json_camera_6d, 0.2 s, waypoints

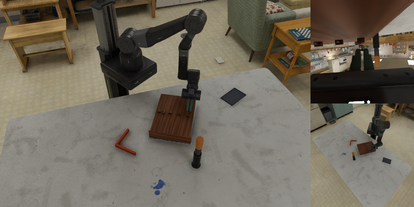R 197 34 1460, -19 91 -37, 98 13 -18, 6. Base. Camera 1172, -3 -70 -71
{"arm": {"position": [0.197, 0.034, 1.460], "rotation": [0.113, 0.393, 0.913, 0.976, 0.129, -0.177], "gripper": 0.006}, "base": [0.000, 0.000, 0.000]}

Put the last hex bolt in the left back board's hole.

{"arm": {"position": [0.197, 0.038, 1.463], "rotation": [0.114, 0.392, 0.913, 0.975, 0.130, -0.178], "gripper": 0.001}, "base": [0.000, 0.000, 0.000]}
